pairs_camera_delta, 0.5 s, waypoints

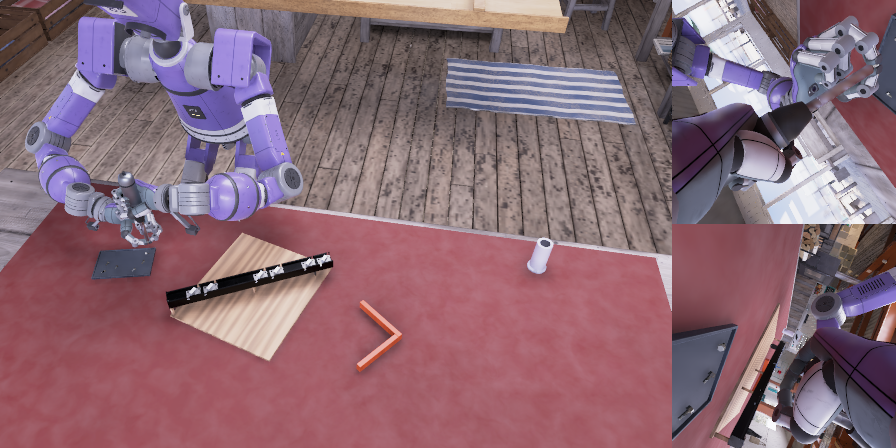R -471 50 1386, 53 75 -40, 84 -38 39, 0, tips 18 39 106, 19 51 108, 7 45 64, -10 42 57. L -529 -27 1272, -90 40 -17, 39 57 -72, 0, tips 36 -65 101, 20 -36 71, 5 -35 70, -9 -31 65. Base. Camera 1082, -1 -72 -70

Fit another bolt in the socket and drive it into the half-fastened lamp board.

R: position x=+0 y=+0 z=+0 thumb thumb_x=+0 thumb_y=+2 thumb_z=-1 index index_x=+0 index_y=-4 index_z=-3 middle middle_x=+0 middle_y=+0 middle_z=+0 ring ring_x=+0 ring_y=+0 ring_z=+0 | L: position x=-1 y=+1 z=+1 rotation rx=+0.3 ry=+0.3 rz=-0.3 thumb thumb_x=-2 thumb_y=-6 thumb_z=-4 index index_x=+1 index_y=-8 index_z=-15 middle middle_x=+1 middle_y=-7 middle_z=-15 ring ring_x=-2 ring_y=-12 ring_z=-13
